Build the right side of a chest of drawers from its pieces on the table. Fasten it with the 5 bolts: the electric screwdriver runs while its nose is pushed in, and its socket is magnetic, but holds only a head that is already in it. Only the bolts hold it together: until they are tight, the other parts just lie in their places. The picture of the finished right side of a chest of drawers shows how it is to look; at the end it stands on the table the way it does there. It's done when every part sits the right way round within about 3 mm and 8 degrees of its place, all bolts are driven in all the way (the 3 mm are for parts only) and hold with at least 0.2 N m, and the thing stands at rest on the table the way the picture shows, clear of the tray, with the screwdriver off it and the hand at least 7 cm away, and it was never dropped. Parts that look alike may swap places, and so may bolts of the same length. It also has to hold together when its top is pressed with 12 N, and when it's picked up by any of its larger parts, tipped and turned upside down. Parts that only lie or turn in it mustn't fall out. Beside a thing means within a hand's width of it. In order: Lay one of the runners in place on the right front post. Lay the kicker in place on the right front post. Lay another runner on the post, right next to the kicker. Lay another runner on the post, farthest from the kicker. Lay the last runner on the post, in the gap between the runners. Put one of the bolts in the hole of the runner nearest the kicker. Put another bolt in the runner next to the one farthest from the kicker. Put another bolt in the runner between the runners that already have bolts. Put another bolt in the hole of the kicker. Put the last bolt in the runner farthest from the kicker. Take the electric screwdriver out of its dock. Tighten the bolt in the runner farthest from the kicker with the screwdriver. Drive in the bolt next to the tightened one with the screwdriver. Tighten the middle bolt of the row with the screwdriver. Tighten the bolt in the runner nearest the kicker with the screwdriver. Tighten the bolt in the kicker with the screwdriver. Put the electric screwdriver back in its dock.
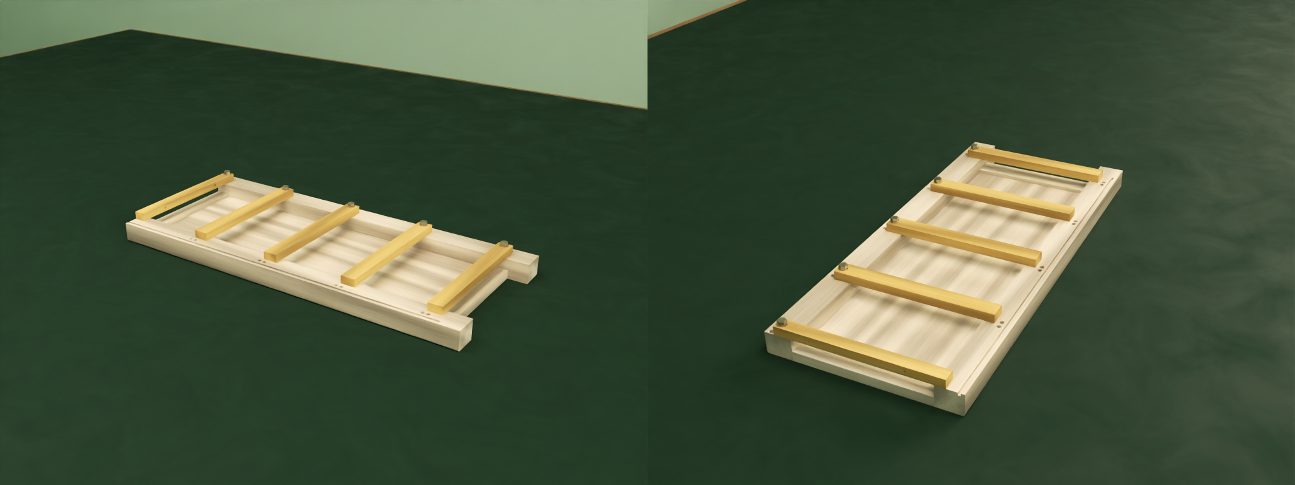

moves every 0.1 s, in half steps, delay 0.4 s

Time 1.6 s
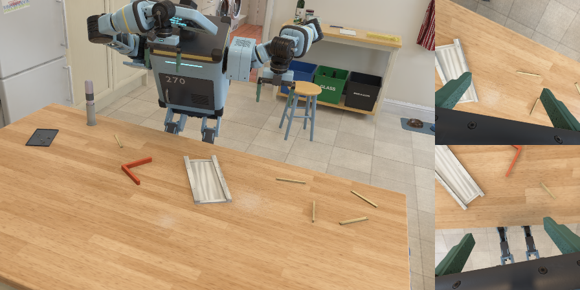C529 R459632639500600499402500518110e393606666 L568651621500600500599500483110e606597689

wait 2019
R500492500e503506493 L500492500
R501476503e509506489 L500476500
R501460503497500501500e511492489 L500458500498500499500e506474501
R499448502e510470498 L501448503e508462501
R500442500e504448506 L501442503e503444503
R500444500e503444508 L499444502499500502500e502438501
R500450500e503448508 L498450499e503440499
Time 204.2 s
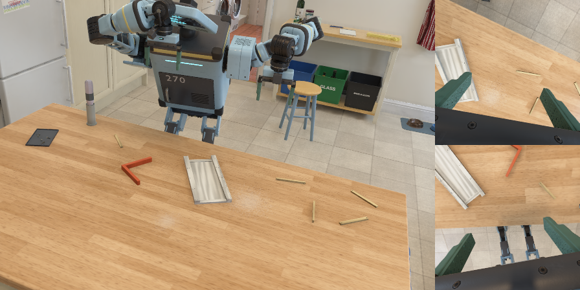C529 R459629639500600499402500518110e394607665 L568649621500600500598500483110e606595689

R500464500e502460505 L499464497500500500500e504450495
R500484496503500499500 L501482498503500499500e506468492
R500500496e499496497 L501498498
R499504497 L499506497
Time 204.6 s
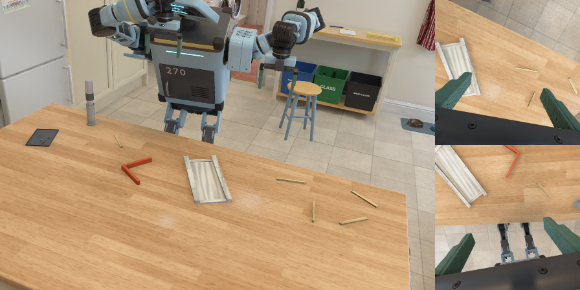C529 R459617639499600498402500518110e396598666 L568636622500600499598500483110e606585690

L500504500
hold
hold
hold
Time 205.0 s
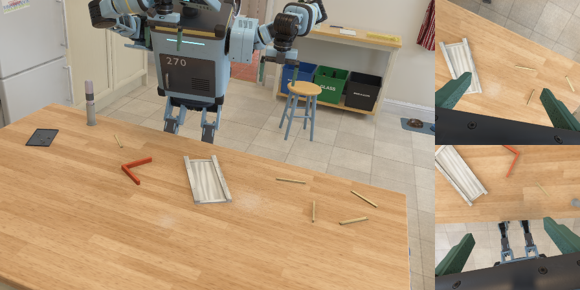C529 R459613639500600500402500518110e396593667 L568632621500600500599500483110e606577688

hold
hold
hold
hold
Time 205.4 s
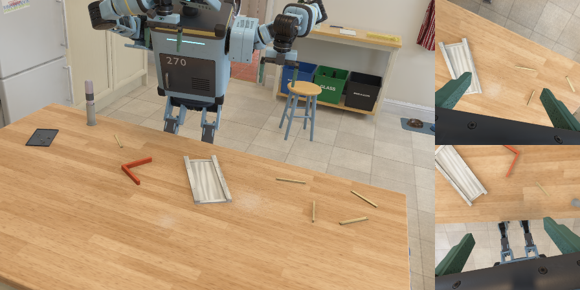C529 R459612639500600499402500518110e396593667 L568632621500600500598500483110e606577689

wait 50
B501501500
B503505501
B506510501
B509515501
B512519502
B514524503
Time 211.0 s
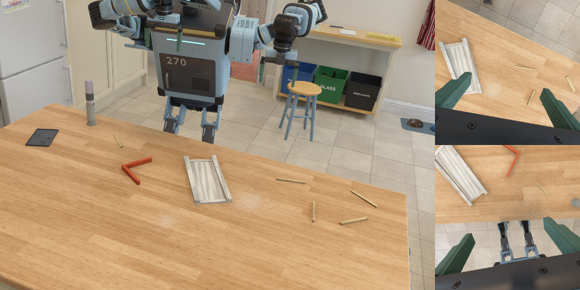C529 R459612639500600499402500518110e397592667 L568632621500600500598500483110e606577689

B517527503
B519530503
B520532503
B521534503
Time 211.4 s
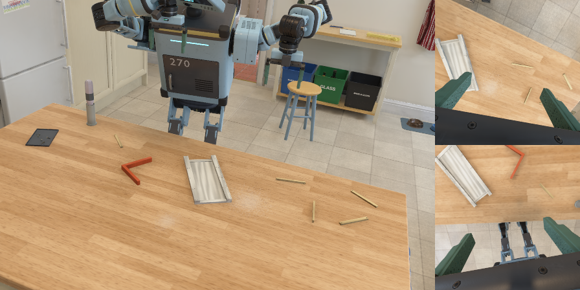C529 R465612634500600499402500517110e402592662 L574632617500600500599500483110e612577684

B521536504
B522537504
B522536504
B522535503
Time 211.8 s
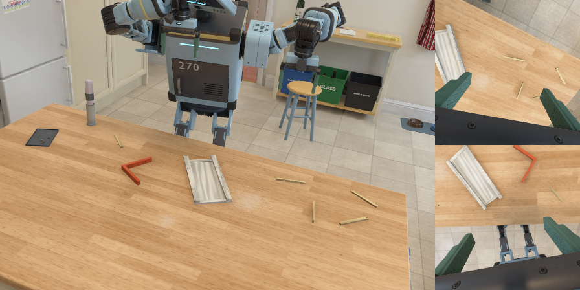C529 R478612623500600499401500517110e414592651 L587632607500600500599500484110e624577675

B521534503
B520532503
B518529503
B516526503
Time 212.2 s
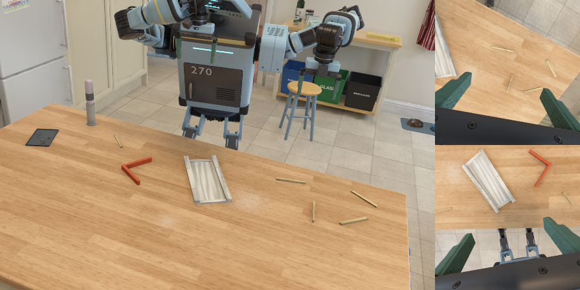C529 R494612611500600499401500515110e430592637 L603632596500600500599500485110e639577665

B513522503
B511518502
B508514501
B505509501
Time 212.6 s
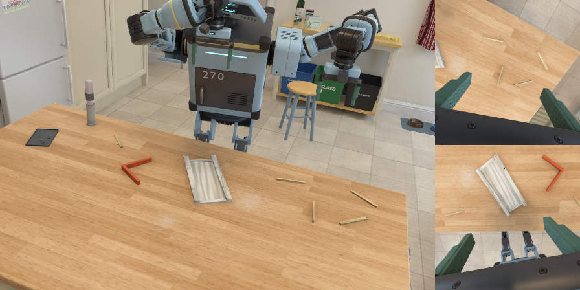C529 R507612600500600499401500514110e443592626 L616632586500600500599500486110e652577655

hold
hold
hold
hold
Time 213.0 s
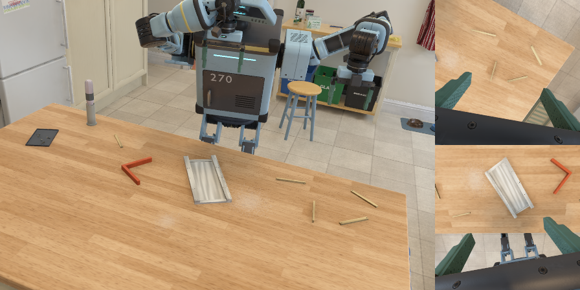C529 R515612593500600499401500514110e451592619 L625632580500600500599500487110e660577650

hold
hold
hold
hold
